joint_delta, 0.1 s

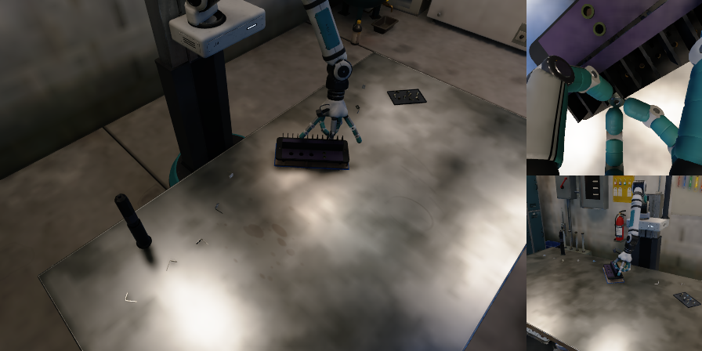R joints -16 54 97 -43 28 -75, 629 84 64, 21 -27 -94, -60 72 -34, 18, tips 0 -16 133, 108 -35 134, 10 14 132, -10 14 132, -103 -34 137. Torso joints 755. Base. Camera 1129 -772 973, -46 46 -76, 71 70 -1

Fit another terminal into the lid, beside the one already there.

R501502499498498502485t500503498i501500500m498497497r502498499l500500500 B500500500
